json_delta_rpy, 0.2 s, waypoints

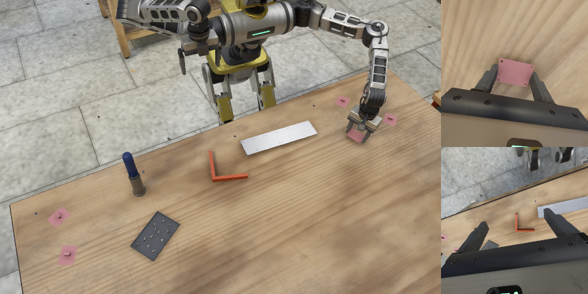R 269 -301 1088, 0 0 -100, 0 100 0, 110. L 527 261 778, 0 0 -100, -89 -46 0, 62. Base. Camera 1164 -569 1876, -56 21 -80, 35 94 0

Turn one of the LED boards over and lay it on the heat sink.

{"right": {"position": {"x": -0.6, "y": -1.3, "z": -3.6}, "rotation": {"roll": 2.4, "pitch": 1.1, "yaw": -1.3}}, "left": {"position": {"x": 0.0, "y": -0.1, "z": 0.0}, "grip": 0.51}}
